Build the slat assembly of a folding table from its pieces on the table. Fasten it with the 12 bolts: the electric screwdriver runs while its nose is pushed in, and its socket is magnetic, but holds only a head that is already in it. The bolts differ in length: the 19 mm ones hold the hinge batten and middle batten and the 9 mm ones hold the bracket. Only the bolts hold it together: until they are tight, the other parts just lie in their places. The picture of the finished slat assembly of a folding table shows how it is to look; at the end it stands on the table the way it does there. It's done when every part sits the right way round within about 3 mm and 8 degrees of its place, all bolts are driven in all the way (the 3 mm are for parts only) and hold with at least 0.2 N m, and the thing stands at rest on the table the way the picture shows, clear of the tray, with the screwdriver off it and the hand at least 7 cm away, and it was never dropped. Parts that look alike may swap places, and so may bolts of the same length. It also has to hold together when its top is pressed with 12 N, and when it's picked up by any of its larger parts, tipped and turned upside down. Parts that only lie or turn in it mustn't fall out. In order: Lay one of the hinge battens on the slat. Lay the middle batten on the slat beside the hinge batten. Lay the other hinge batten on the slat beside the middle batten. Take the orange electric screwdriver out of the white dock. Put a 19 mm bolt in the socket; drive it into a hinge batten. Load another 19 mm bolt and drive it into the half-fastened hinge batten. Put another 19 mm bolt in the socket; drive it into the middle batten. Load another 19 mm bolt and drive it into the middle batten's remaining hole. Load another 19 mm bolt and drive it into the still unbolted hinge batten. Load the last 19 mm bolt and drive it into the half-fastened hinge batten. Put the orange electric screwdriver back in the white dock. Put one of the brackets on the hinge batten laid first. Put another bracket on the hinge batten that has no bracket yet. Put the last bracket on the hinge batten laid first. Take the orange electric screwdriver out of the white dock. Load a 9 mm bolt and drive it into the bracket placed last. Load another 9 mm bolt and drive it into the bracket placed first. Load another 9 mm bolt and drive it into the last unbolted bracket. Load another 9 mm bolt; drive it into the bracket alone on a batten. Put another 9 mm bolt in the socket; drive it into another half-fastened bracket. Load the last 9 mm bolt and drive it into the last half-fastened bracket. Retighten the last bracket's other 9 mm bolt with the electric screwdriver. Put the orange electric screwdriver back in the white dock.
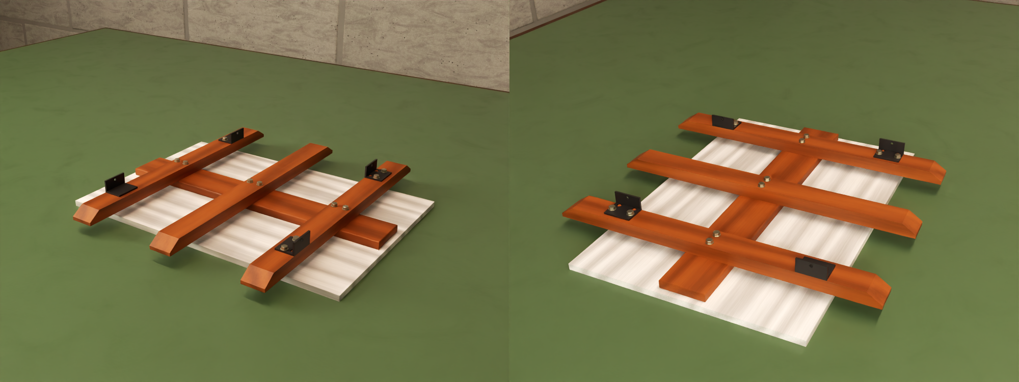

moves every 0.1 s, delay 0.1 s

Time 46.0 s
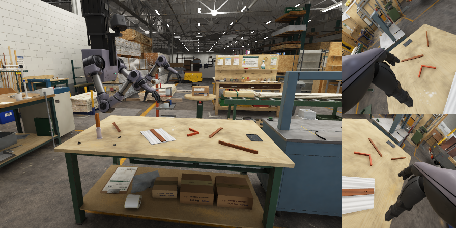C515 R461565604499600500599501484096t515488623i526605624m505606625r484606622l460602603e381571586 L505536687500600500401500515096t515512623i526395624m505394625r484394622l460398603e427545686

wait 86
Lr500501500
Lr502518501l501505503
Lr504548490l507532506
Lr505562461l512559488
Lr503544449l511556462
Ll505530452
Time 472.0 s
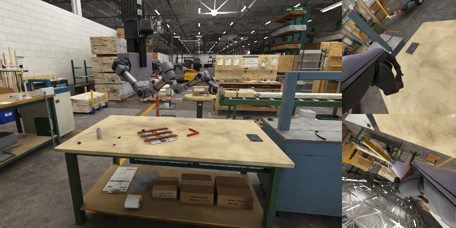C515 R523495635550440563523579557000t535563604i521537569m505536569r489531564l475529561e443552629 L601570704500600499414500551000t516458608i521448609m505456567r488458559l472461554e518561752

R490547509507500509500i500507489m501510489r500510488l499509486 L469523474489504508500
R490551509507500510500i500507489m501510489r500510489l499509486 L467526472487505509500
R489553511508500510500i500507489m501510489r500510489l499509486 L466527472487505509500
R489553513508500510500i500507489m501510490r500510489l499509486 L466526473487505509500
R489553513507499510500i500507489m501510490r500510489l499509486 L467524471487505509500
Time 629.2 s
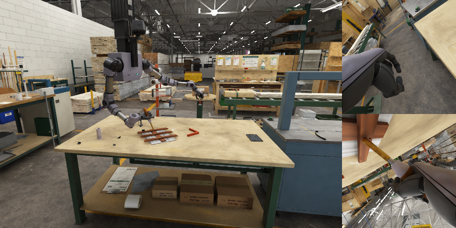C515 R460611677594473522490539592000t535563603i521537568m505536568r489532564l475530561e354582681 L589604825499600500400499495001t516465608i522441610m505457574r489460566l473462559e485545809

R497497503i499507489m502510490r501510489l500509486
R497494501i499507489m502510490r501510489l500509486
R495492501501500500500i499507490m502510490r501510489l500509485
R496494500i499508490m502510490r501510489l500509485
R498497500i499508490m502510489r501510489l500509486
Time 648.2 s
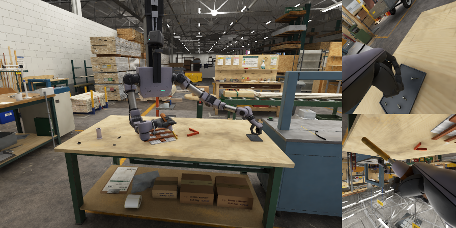C515 R505587561584446499538559571000t535563603i521537568m505536568r489532564l475530561e428609617 L677642622499600500422499563000t516462604i521451604m505457572r489460563l473462557e588578675

Ri499507490m502510490r501510489l500509486 Lt499504504
Ri499507490m502510489r501510489l500509486
Ri499507490m502510489r501510489l500509486
Ri499508490m502510489r501510489l500509486
Ri499508490m502510490r501510489l500509486
Ri499508490m502510490r501510489l500509486 Lt500501500
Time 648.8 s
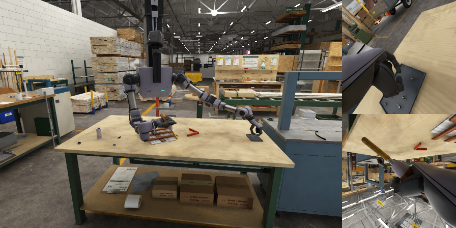C515 R505587561584446499538559571000t535563603i521537568m505536568r489532564l475530561e428609617 L677642622500600500422499563001t515465608i522442609m505457575r489460566l473463559e588578675

Ri499507490m502510490r501510489l500509486
Ri499507490m502510490r501510489l500509486
Ri499507490m502510489r501510489l500509486
Ri499508490m502510489r501510489l500509486
Ri499508490m502510489r501510489l500509486
Ri499507490m502510490r501510489l500509486
Ri499507490m502510490r501510489l500509486
Ri499507490m502510490r501510489l500509486
Ri499508490m502510490r501510489l500509486
Ri499508489m502510490r501510489l500509486
Ri499507489m502510489r501510489l500509486
Ri499507490m502510489r501509489l500509486
Ri499508490m502510489r501510489l500509486
Ri499508490m502510490r501510489l500509486
Ri499508490m502510490r501510489l500509486
Ri499508490m502510490r501510489l500509486
Ri499508490m502510490r501510489l500509486
Ri499507490m502510490r501510489l500509486
Ri499507490m502510489r501510489l500509486
Ri499508490m502510489r501510489l500509486
Ri499508490m502510489r501510489l500509486
Ri499508490m502510490r501510489l500509486
Ri499507490m502510490r501510489l500509486
Ri499507490m502510490r501510489l500509486
Ri499508490m502510490r501510489l500509485
Ri499508490m502510489r501510489l500509485
Ri499508490m502510489r501510489l500509486
Ri499507490m502510489r501510489l500509486
Ri499507490m502510490r501510489l500509486
Ri499508490m502510490r501510489l500509486
Ri499508490m502510490r501510489l500509486
Ri499508490m502510490r501510489l500509486
Ri499507490m502510489r501509489l500509486
Ri499507490m502510489r501509489l500509486
Ri499507490m502510489r501510489l500509486
Ri499508490m502510490r501510489l500509486
Ri499508490m502510490r501510489l500509486
Ri499507490m502510490r501510489l500509486
Ri499507490m502510490r501510489l500509486
Ri499507489m502510490r501510489l500509486
Ri499508489m502510489r501510489l500509486
Ri499508490m502510489r501510489l500509486
Ri499508490m502510489r501510489l500509486
Ri499508490m502510490r501510489l500509486
Ri499508490m502510490r501510489l500509486
Ri499508490m502510490r501510489l500509486
Ri499508490m502510490r501510489l500509486
Ri499507490m502510490r501510489l500509486
Ri499507490m502510489r501510489l500509486
Ri499508490m502510489r501510489l500509486
Ri499508490m502510489r501510489l500509486
Ri499508490m502510490r501510489l500509486
Ri499507490m502510490r501510489l500509486
Ri499507490m502510490r501510489l500509486
Ri499508490m502510490r501510489l500509486
Ri499508490m502510489r501510489l500509486
Ri499508490m502510489r501510489l500509486
Ri499507490m502510489r501510489l500509486
Ri499507490m502510490r501510489l500509486
Ri499507490m502510490r501510489l500509486
Ri499508490m502510490r501510489l500509486
Ri499508490m502510490r501510489l500509486
Ri499507490m502510489r501510489l500509485
Ri499507490m502510489r501509489l500509485
Ri499507490m502510489r501510489l500509486
Ri499508490m502510490r501510489l500509486
Ri499508490m502510490r501510489l500509486
Ri499508490m502510490r501510489l500509486
Ri499507490m502510490r501510489l500509486
Ri499507490m502510490r501510489l500509486
Ri499507490m502510489r501510489l500509486
Ri499508490m502510489r501510489l500509486
Ri499508490m502510489r501510489l500509486
Ri499507490m502510490r501510489l500509486
Ri499507490m502510490r501510489l500509486
Ri499507490m502510490r501510489l500509486
Ri499508490m502510490r501510489l500509486
Ri499508490m502510489r501510489l500509486
Ri499507490m502510489r501510489l500509486
Ri499507489m502510489r501510489l500509486
Ri499507490m502510490r501510489l500509486
Ri499508490m502510490r501510489l500509486
Ri499508490m502510490r501510489l500509486
Ri499508490m502510490r501510489l500509486
Ri499508490m502510490r501510489l500509486
Ri499507490m502510490r501510489l500509486
Ri499507490m502510489r501510489l500509486
Ri499508490m502510489r501510489l500509486
Ri499508490m502510489r501510489l500509486
Ri499508490m502510490r501510489l500509486
Ri499507490m502510490r501510489l500509486
Ri499507490m502510490r501510489l500509486
Ri499508490m502510490r501510489l500509486
Ri499508490m502510489r501510489l500509486
Ri499508490m502510489r501510489l500509486
Ri499507490m502510489r501510489l500509486
Ri499507490m502510490r501510489l500509486
Ri499508490m502510490r501510489l500509486
Ri499508490m502510490r501510489l500509486
Ri499508490m502510490r501510489l500509486 L494504498500501500500
Ri499507490m502510489r501510489l500509485 L487510494500502500500
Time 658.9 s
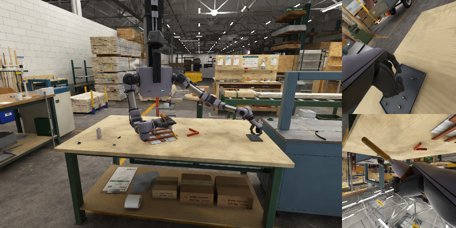C515 R505587561584446499538559571000t535563603i521537568m505536568r489532564l475530561e428609617 L677642622500600500422499563001t515465608i522442609m505457575r489460566l473463559e588578675

Ri499507490m502510489r501509489l500509485 L483516493500502500500
Ri499507490m502510489r501510489l500509486 L484518493499502500500
Ri499508490m502510490r501510489l500509486 L490515495
Ri499508490m502510490r501510489l500509486 L497510498
Ri499508490m502510490r501510489l500509486 L500507499
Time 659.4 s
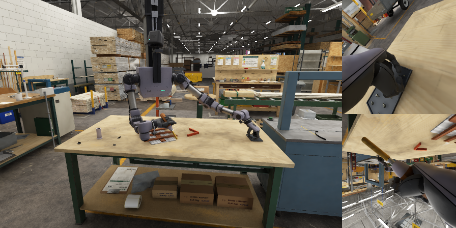C515 R505587561584446499538559571000t535563603i521537568m505536568r489532564l475530561e428609617 L671650619500600500424500565001t515465608i522442609m505457575r489460566l473463559e585583677

Ri499507490m502510490r501510489l500509486 L500505499
Ri499507490m502510490r501510489l500509486 L500504500
Ri499507490m502510490r501510489l500509486
Ri499508490m502510489r501510489l500509486
Ri499508490m502510489r501510489l500509486
Ri499507490m502510489r501510489l500509486
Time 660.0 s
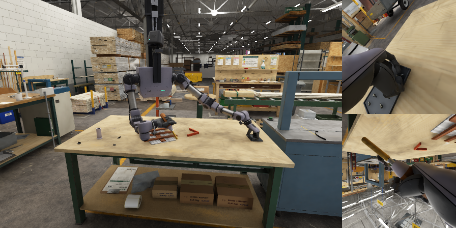C515 R505587561584446499538559571000t535563603i521537568m505536568r489532564l475530561e428609617 L671652619500600500424500565001t515465608i522442609m505457575r489460566l473463559e585583675

Ri499507490m502510490r501510489l500509486
Ri499507490m502510490r501510489l500509486
Ri499508490m502510490r501510489l500509486 L500501500
Ri499508490m502510490r501510489l500509486 Lt500500501
Ri499507490m502510489r501510489l500509486
Ri499507489m502510489r501510489l500509486 L499501500
Ri499507489m502510489r501510489l500509486 L499502500
Ri499508490m502510490r501510489l500509486
Ri499508490m502510490r501510489l500509486 Lt501498499i500502499m500500499r500500499
Ri499508490m502510490r501510489l500509486 Lt501495498i500505498m500500497r500500497l500500498
Ri499508490m502510490r501510489l500509486 Lt501494497i500506497l500500497
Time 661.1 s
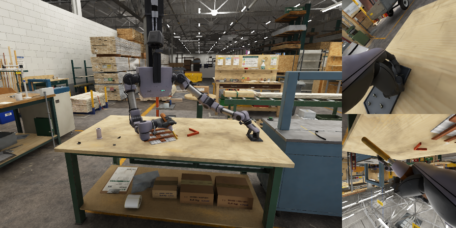C515 R505587561584446499538559571000t535563603i521537568m505536568r489532564l475530561e428609617 L671652619500600500424500565000t515465608i522442609m505457574r489460566l473463559e584583675

Ri499508490m502510490r501510489l500509486 Lt501495498m500500497r500500497
Ri499508490m502510490r501510489l500509486 L500500499t500496499i500503499m500500497r500500497l500500498
Ri499508490m502510489r501510489l500509486 Lm500500497l500500498
Ri499508490m502510489r501510489l500509486 L500501500i500503499m500500497r500500497l500500498
Ri499508490m502510489r501510489l500509486 L500501500t501497499i500504498m500500497l500500498
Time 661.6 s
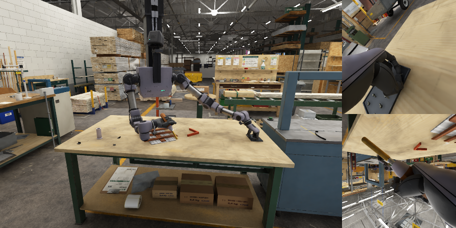C515 R505587561584446499538559571000t535563603i521537568m505536568r489532564l475530561e428609617 L671652619500600500424500565000t516459606i521447608m505457569r489460561l473463556e584584675

Ri499508490m502510490r501510489l500509486 Li500503499m500500497r500499497l500499498
Ri499508490m502510490r501510489l500509486 L500501500t500499500i500502499m500500497
Ri499508490m502510490r501510489l500509486 L500502500m500499499r500499499
Ri499507490m502510490r501510489l500509486 Lr500499501l500499500
Ri499507490m502510490r501510489l500509486 Lm500500501
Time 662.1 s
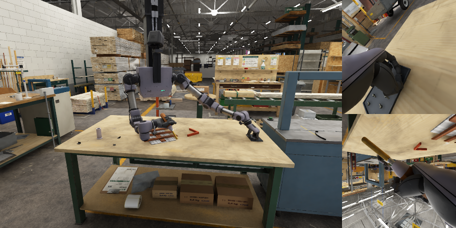C515 R505587561584446499538559571000t535563603i521537568m505536568r489532564l475530561e428609617 L671652619500600500424500565000t516459606i521447608m505456565r488459558l473462553e584584674

Ri499508490m502510489r501510489l500509486 L499501500m500500501r500500501l500499501
Ri499508490m502510489r501510489l500509486 Lm500500501
Ri499508490m502510489r501510489l500509486
Ri499507490m502510490r501510489l500509486
Ri499507490m502510490r501510489l500509486 Lr500500501
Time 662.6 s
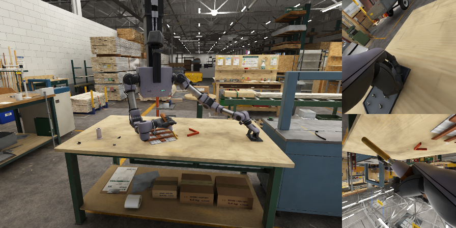C515 R505587561584446499538559571000t535563603i521537568m505536568r489532564l475530561e428609617 L671652619500600500424500565000t516459606i521447608m505456567r488458559l473461554e584584674

Ri499508490m502510490r501510489l500509486
Ri499508490m502510490r501510489l500509486
Ri499508490m502510490r501510489l500509485 L500498501
Ri499507490m502510489r501510489l500509485 L498486501500501500500
Ri499507490m502510489r501510489l500509486 L496476501500505500500
Ri499508490m502510489r501510489l500509486 L489480503500515500500
Ri499508490m502510490r501510489l500509486 L481491505500525500500
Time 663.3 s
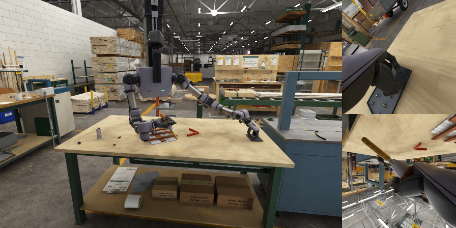C515 R505587561584446499538559571000t535563603i521537568m505536568r489532564l475530561e428609617 L670647619500600500426500567000t516459607i521447608m505456567r488458560l473461554e585583680

Ri499508490m502510490r501510489l500509486 L476498506500530500500
Ri499507490m502510490r501510489l500509486 L475500506500531500500
Ri499507490m502510490r501510489l500509486 L476500506500531501500t501499500
Ri499508490m502510490r501510489l500509486 L476501506500532501500
Ri499508490m502510489r501510489l500509486 L477501506499532501500
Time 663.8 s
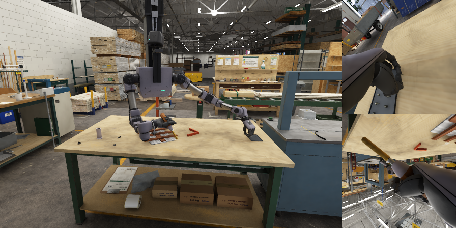C515 R505587561584446499538559571000t535563603i521537568m505536568r489532564l475530561e428609617 L659645622501600501466500594000t516459607i521447608m505456567r488458560l473461554e589576692

Ri499508490m502510489r501510489l500509486 L477501507499531501500
Ri499507490m502510489r501510489l500509486 L477500507500530501500
Ri499507490m502510490r501510489l500509486 L478501507500529500500
Ri499508490m502510490r501510489l500509486 L483508505500523501500
Ri499508490m502510490r501510489l500509486 L489514503500516501500
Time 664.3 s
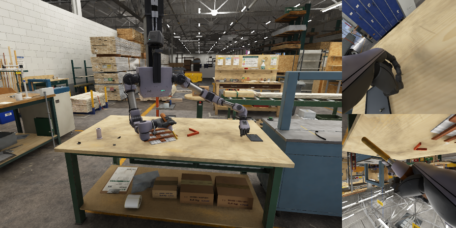C515 R505587561584446499538559571000t535563603i521537568m505536568r489532564l475530561e428609617 L647646625501600500518499598000t516459607i521447608m505456567r488458560l473461554e591573693

Ri499508490m502510490r501510489l500509486 L494511501
Ri499507490m502510490r501510489l500509486
Ri499507490m502510489r501510489l500509486
Ri499507490m502510489r501510489l500509486
Ri499508490m502510489r501510489l500509486 L500500499
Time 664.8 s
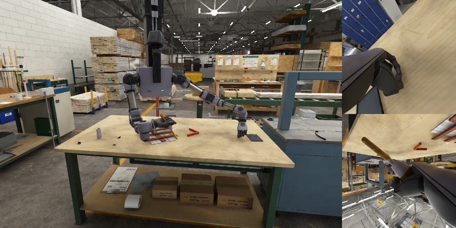C515 R505587561584446499538559571000t535563603i521537568m505536568r489532564l475530561e428609617 L644650627501600500532500595000t516459607i521447608m505456567r488458560l473461554e590575689

Ri499508490m502510490r501510489l500509486 Li500503499
Ri499508490m502510490r501510489l500509486
Ri499507490m502510490r501510489l500509486
Ri499507490m502510490r501510489l500509486 Lt501498500
Ri499507489m502510490r501510489l500509486
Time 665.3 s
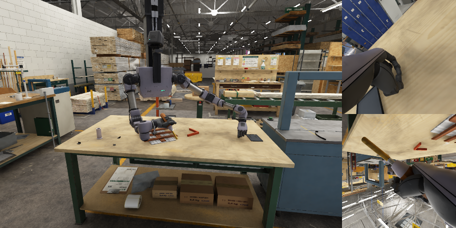C515 R505587561584446499538559571000t535563603i521537568m505536568r489532564l475530561e428609617 L645650626500600500532500595000t516460607i521448608m505456567r488458560l473461554e590575689

Ri499508489m502510489r501510489l500509486
Ri499508490m502510489r501510489l500509486 Lt500497499i500503498
Ri499508490m502510489r501510489l500509486
Ri499508490m502510490r501510489l500509486
Ri499508490m502510490r501510489l500509486
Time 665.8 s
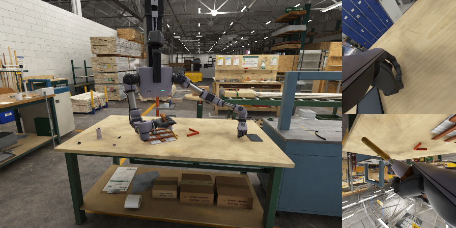C515 R505587561584446499538559571000t535563603i521537568m505536568r489532564l475530561e428609617 L644650626500600500532500595000t516459607i521447609m505456567r488458560l473461554e590575689

Ri499508490m502510490r501510489l500509486
Ri499508490m502510490r501510489l500509486
Ri499508490m502510490r501510489l500509486
Ri499508490m502510490r501510489l500509486
Ri499508490m502510489r501509489l500509485
Ri499507490m502510489r501509489l500509485
Ri499507490m502510489r501510489l500509486
Ri499508490m502510490r501510489l500509486
Ri499508490m502510490r501510489l500509486
Ri499508490m502510490r501510489l500509486
Ri499508490m502510490r501510489l500509486
Ri499507490m502510490r501510489l500509486
Ri499507490m502510489r501510489l500509486 Li500504498
Ri499508490m502510489r501510489l500509486
Ri499508490m502510489r501510489l500509486
Ri499508490m502510490r501510489l500509486
Ri499507490m502510490r501510489l500509486 Lt501497499
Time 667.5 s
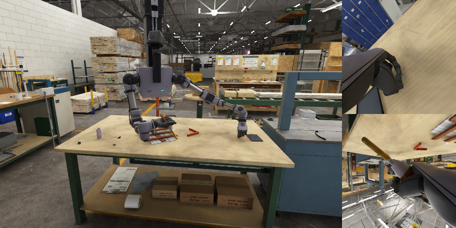C515 R505587561584446499538559571000t535563603i521537568m505536568r489532564l475530561e428609617 L644650626500600500532500595000t516459607i521448609m505456567r488458560l473461554e590575689

Ri499507490m502510490r501510489l500509486
Ri499508490m502510490r501510489l500509486
Ri499508490m502510490r501510489l500509486
Ri499508490m502510490r501510489l500509486
Ri499507490m502510489r501510489l500509486
Ri499507490m502510489r501510489l500509486
Ri499508490m502510489r501510489l500509486 Li500504497
Ri499508490m502510490r501510489l500509486
Ri499508490m502510490r501510489l500509486
Ri499507490m502510490r501510489l500509486 L500501500
Ri499507490m502510490r501510489l500509486 L500503499
Ri499508490m502510490r501510489l500509486 L500505499500501501500
Ri499508490m502510489r501510489l500509486 L499506499
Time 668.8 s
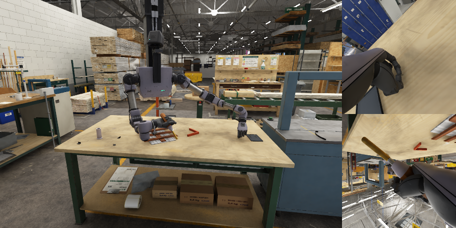C515 R505587561584446499538559571000t535563603i521537568m505536568r489532564l475530561e428609617 L645651626500600500532500595000t516459608i521448609m505456567r488458560l473461554e590576688

Ri499508490m502510489r501510489l500509486 L500505499
Ri499507490m502510489r501510489l500509486 L501505500
Ri499507490m502510490r501510489l500509486 L501504500
Ri499508490m502510490r501510489l500509486 L500500500
Ri499508490m502510490r501510489l500509486
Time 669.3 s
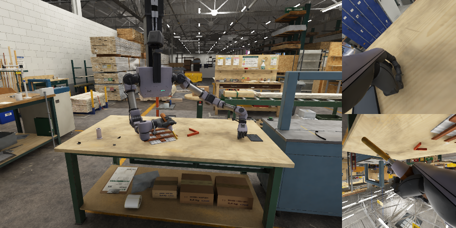C515 R505587561584446499538559571000t535563603i521537568m505536568r489532564l475530561e428609617 L645653626500600500533500595000t516459607i521448608m505456567r488458560l473461554e589577685

Ri499508490m502510490r501510489l500509486
Ri499507490m502510490r501510489l500509486 L500500499t501498500
Ri499507490m502510489r501510489l500509486
Ri499507490m502510489r501510489l500509486
Ri499508490m502510489r501510489l500509486
Ri499508490m502510490r501510489l500509486
Ri499508490m502510490r501510489l500509486
Ri499507490m502510490r501510489l500509486
Ri499507490m502510490r501510489l500509486
Ri499507489m502510490r501510489l500509486 Li500503498
Ri499508490m502510490r501510489l500509486 L500499499t500499500i500501499
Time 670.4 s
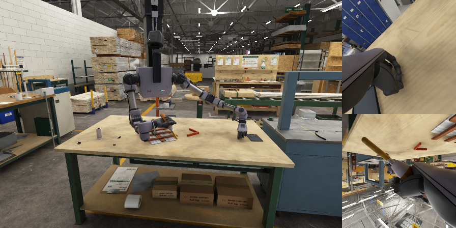C515 R505587561584446499538559571000t535563603i521537568m505536568r489532564l475530561e428609617 L645653626500600500533500595000t516459607i521448609m505456567r488458560l473461554e589577685

Ri499508490m502510489r501510489l500509486 L499499499t500501500i500499500
Ri499508490m502510489r501510489l500509486
Ri499508490m502510489r501510489l500509486 Lt500502500i500499500
Ri499508490m502510490r501510489l500509486 Lt500502500i500498500
Ri499508490m502510490r501510489l500509486 Lt500504500i500496500m500501504r500501503l500501503
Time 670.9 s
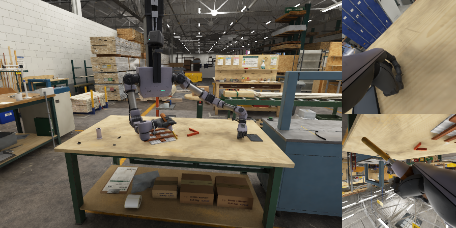C515 R505587561584446499538559571000t535563603i521537568m505536568r489532564l475530561e428609617 L644652626500600500533500595000t516460608i521446609m505456567r488458560l473461554e589577685

Ri499508490m502510490r501510489l500509486 Li500496501m500501505r500501504l500501504
Ri499508490m502510490r501510489l500509486 Lt500503501m500500506r500501505l500501504
Ri499507490m502510490r501510489l500509486 Ll500501503
Ri499507490m502510490r501510489l500509486
Ri499508490m502510489r501510489l500509485 Lt500501500m500500501r500500501
Ri499508490m502510489r501510489l500509485
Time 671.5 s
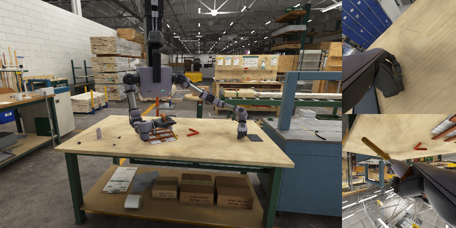C515 R505587561584446499538559571000t535563603i521537568m505536568r489532564l475530561e428609617 L644652626500600500533500595001t516465608i522442610m505456573r489460565l473463559e589577685

Ri499508490m502510489r501510489l500509486 L500497500m500500501
Ri499508490m502510490r501510489l500509486 L500494499
Ri499508490m502510490r501510489l500509486 L501485500500497500500
Ri499507490m502510490r501510489l500509486 L501478501500494500500
Ri499507490m502510490r501510489l500509486 L500481502500485500500
Ri499508490m502510490r501510489l500509486 L500492502500475500500
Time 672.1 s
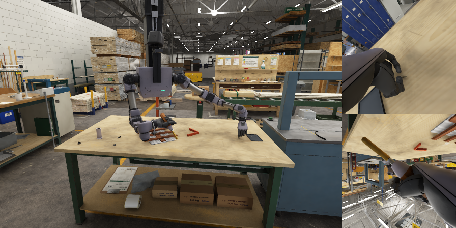C515 R505587560584446499538559571000t535563603i521537568m505536568r489532564l475530561e428609617 L645647626500600501529499596001t516465608i522442610m505456574r489460566l473463559e591573691

Ri499508490m502510490r501510489l500509486 L499500502500469500500
Ri499508490m502510489r501510489l500509486 L499501501499467500500
Ri499507490m502510489r501510489l500509486 L499500501499468500500
Ri499507490m502510489r501510489l500509486 L499500501499469500500
Ri499508490m502510490r501510489l500509486 L499499500499469500500
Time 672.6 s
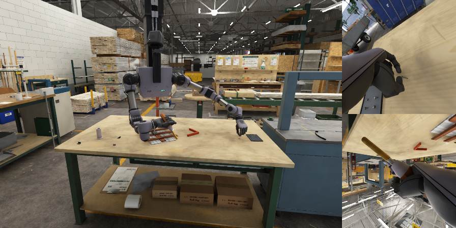C515 R505587561584446499538559571000t535563603i521537568m505536568r489532564l475530561e428609617 L644645627500600501478499598001t516465608i522442610m505456574r489460566l473463559e592564707

Ri499508490m502510490r501510489l500509486 L498499500499468499500
Ri499508490m502510490r501510489l500509486 L499499500499468499500
Ri499507490m502510490r501510489l500509486 L500500500500467500500
Ri499507490m502510490r501510489l500509486 L500500500500467500500
Ri499508490m502510490r501510489l500509486 L499500500500467499500
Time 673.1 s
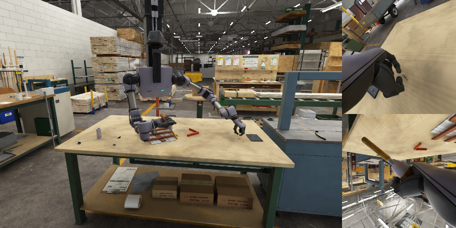C515 R505587561584446499538559571000t535563603i521537568m505536568r489532564l475530561e428609617 L644644628499600500430499572001t516465608i522442610m505456574r489460566l473463559e587569712

Ri499508490m502510489r501510489l500509486 L500500501500467499500
Ri499508490m502510489r501510489l500509486 L499501501500467500500
Ri499507490m502510489r501510489l500509486 L499500500500468500500
Ri499507490m502510490r501510489l500509486 L499500500500468500500
Ri499508490m502510490r501510489l500509486 L499500500501467500500
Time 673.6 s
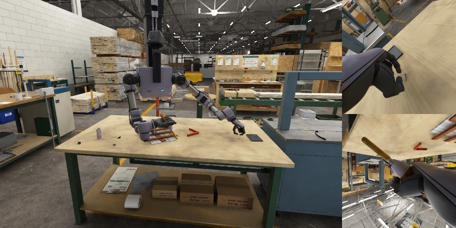C515 R505587561584446499538559571000t535563603i521537568m505536568r489532564l475530561e428609617 L643644628500600499403500523001t516465608i522442610m505456574r489460566l473463559e579584706

Ri499508490m502510490r501510489l500509486 L499501501501467500500
Ri499508490m502510490r501510489l500509486 L498501500501468501500
Ri499507490m502510490r501510489l500509486 L498501500501468501500
Ri499507490m502510490r501510489l500509486 L498500500501468501500
Ri499508490m502510489r501510489l500509486 L498500500501467500500
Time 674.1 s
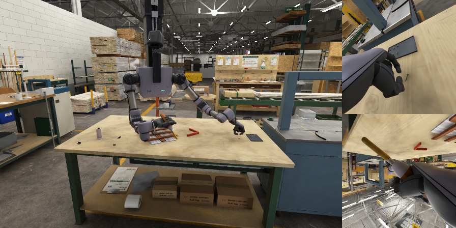C515 R505587561584446499538559571000t535563603i521537568m505536568r489532564l475530561e428609617 L643644628500600499406500467001t516465608i522442610m505456574r489460566l473463559e573595689

Ri499508490m502510489r501510489l500509486 L499500499501467500500
Ri499508490m502510490r501510489l500509486 L499501499501467501500
Ri499508490m502510490r501510489l500509486 L498500499501468501500
Ri499507490m502510490r501510489l500509486 L498500499501469501500
Ri499507490m502510490r501510489l500509486 L498500500501472501500
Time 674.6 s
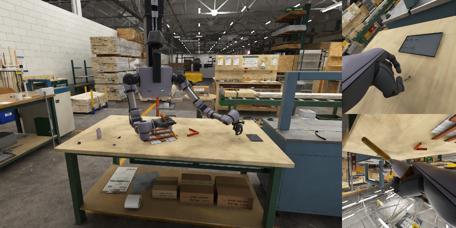C515 R505587561584446499539559571000t535563603i521537568m505536568r489532564l475530561e428609617 L642644628501600499438500421001t516465608i522442610m505456574r489460566l473463559e571596670

Ri499508490m502510490r501510489l500509486 L498500499500477500500
Ri499508490m502510489r501510489l500509486 L498499500500486500500
Ri499508490m502510489r501510489l500509486
Ri499507490m502510489r501510489l500509486
Ri499507490m502510490r501510489l500509486
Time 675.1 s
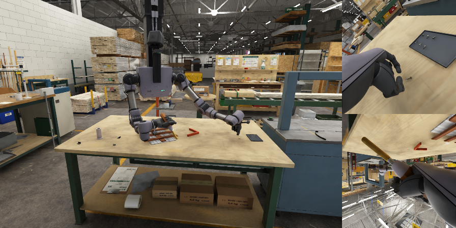C515 R505587561584446499538559571000t535563603i521537568m505536568r489532564l475530561e428609617 L641644628501600500468500405001t516465608i522442610m505456574r489460566l473463559e572593659

Ri499508490m502510490r501510489l500509486
Ri499508490m502510490r501510489l500509486
Ri499508490m502510490r501510489l500509486
Ri499507490m502510490r501510489l500509486
Ri499507490m502510490r501510489l500509486
Ri499508490m502510489r501510489l500509486
Ri499508490m502510489r501510489l500509486
Ri499508490m502510489r501510489l500509486
Ri499508490m502510490r501510489l500509486
Ri499508490m502510490r501510489l500509486
Ri499507490m502510490r501510489l500509486
Ri499507490m502510490r501510489l500509486
Ri499508490m502510490r501510489l500509486
Ri499508490m502510490r501510489l500509486
Ri499508490m502510489r501510489l500509486
Ri499507490m502510489r501510489l500509486
Ri499507490m502510489r501510489l500509486
Ri499508490m502510490r501510489l500509486
Ri499508490m502510490r501510489l500509486
Ri499508490m502510490r501510489l500509486
Ri499507490m502510490r501510489l500509486
Ri499507490m502510490r501510489l500509486
Ri499508490m502510490r501510489l500509486
Ri499508490m502510490r501510489l500509486
Ri499508490m502510489r501510489l500509485
Ri499507490m502510489r501510489l500509485
Ri499507490m502510489r501510489l500509486
Ri499508490m502510490r501510489l500509486
Ri499508490m502510490r501510489l500509486
Ri499508490m502510490r501510489l500509486
Ri499508490m502510490r501510489l500509486
Ri499507490m502510490r501510489l500509486
Ri499507490m502510490r501510489l500509486
Ri499508490m502510490r501510489l500509486
Ri499508490m502510489r501510489l500509486
Ri499508490m502510489r501510489l500509486
Ri499507490m502510489r501510489l500509486
Ri499507490m502510490r501510489l500509486
Ri499508490m502510490r501510489l500509486
Ri499508490m502510490r501510489l500509486
Ri499508490m502510490r501510489l500509486
Ri499508490m502510490r501510489l500509486
Ri499507490m502510490r501510489l500509486
Ri499507490m502510489r501510489l500509486
Ri499508490m502510489r501510489l500509486
Ri499508490m502510490r501510489l500509486
Ri499508490m502510490r501510489l500509486
Ri499508490m502510490r501510489l500509486
Ri499507490m502510490r501510489l500509486
Ri499507490m502510490r501510489l500509486
Ri499508490m502510489r501510489l500509486
Ri499508490m502510489r501510489l500509486
Ri499508490m502510489r501510489l500509486
Ri499508490m502510490r501510489l500509486
Ri499508490m502510490r501510489l500509486
Ri499507490m502510490r501510489l500509486
Ri499507490m502510490r501510489l500509486
Ri499508490m502510490r501510489l500509486
Ri499508490m502510490r501510489l500509486
Ri499508490m502510489r501510489l500509486
Ri499507490m502510489r501510489l500509486
Ri499507490m502510490r501510489l500509486
Ri499508490m502510490r501510489l500509486
Ri499508490m502510490r501510489l500509486
Ri499508490m502510490r501510489l500509486
Ri499507490m502510490r501510489l500509486
Ri499507490m502510489r501510489l500509486
Ri499508490m502510489r501510489l500509486
Ri499508490m502510489r501510489l500509486
Ri499508490m502510490r501510489l500509486
Ri499508490m502510490r501510489l500509486
Ri499508490m502510490r501510489l500509486
Ri499507490m502510490r501510489l500509486
Ri499507490m502510490r501510489l500509486 L502504498
Ri499508490m502510490r501510489l500509486 L504510495
Ri499508490m502510490r501510489l500509486 L504514494500501500500
Ri499508490m502510489r501510489l500509486 L503515496
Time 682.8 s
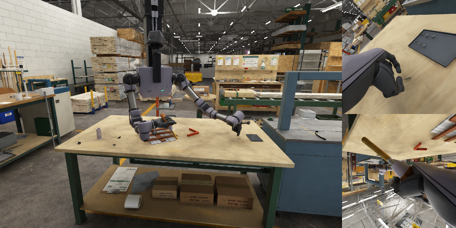C515 R505587561584446499538559571000t535563603i521537568m505536568r489532564l475530561e428609617 L642646628500600500467500405001t516465608i522442610m505456574r489460566l473463559e572592657

Ri499507490m502510489r501510489l500509486 L502514498
Ri499507490m502510489r501510489l500509486 L501510499
Ri499508490m502510490r501510489l500509486 L501506499
Ri499508490m502510490r501510489l500509486 L500505500
Ri499508490m502510490r501510489l500509486 L500503500
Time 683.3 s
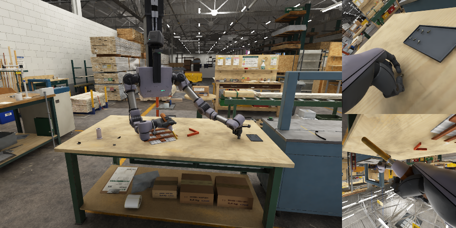C515 R505587561584446499538559571000t535563603i521537568m505536568r489532564l475530561e428609617 L643651627500600500467500406001t516465608i522442610m505456574r489460566l473463559e571591653

Ri499508490m502510490r501510489l500509486
Ri499507490m502510490r501510489l500509486
Ri499507490m502510490r501510489l500509485
Ri499508490m502510489r501510489l500509485
Ri499508490m502510489r501510489l500509486
Ri499508490m502510490r501510489l500509486
Ri499508490m502510490r501510489l500509486 L500501500
Ri499508490m502510490r501510489l500509486 L500502500
Ri499507490m502510490r501510489l500509486
Ri499507490m502510490r501510489l500509486
